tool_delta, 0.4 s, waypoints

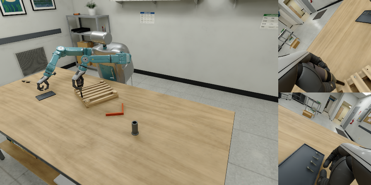R -893 733 1369, 9 96 -25, -72 -11 -68, 1, tips 18 36 106, 18 59 108, 7 44 74. L -486 609 1199, 9 100 3, 70 -9 70, 25, tips 20 -27 123, 24 -67 124, 6 -67 124. Base. Camera 761, -1 49 87, 100 2 0

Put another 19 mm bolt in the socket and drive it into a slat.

R500501502500500500499t500500500i500500500m500500500 L499500499499501484485t500467486i498515495m500513494
